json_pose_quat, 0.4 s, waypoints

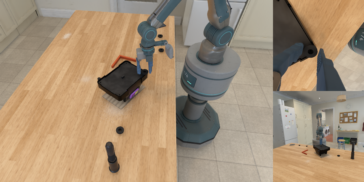R 474 10 139, -8 3 -100, -95 28 8, 47. Base. Camera 847 727 858, -26 -62 -74, -92 38 0
{"arm": {"position": [0.474, 0.010, 0.139], "rotation": [0.025, 0.597, -0.801, -0.035], "gripper": 0.047}, "base": [0.000, 0.000, 0.000]}

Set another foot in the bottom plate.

{"arm": {"position": [0.474, 0.011, 0.142]}}
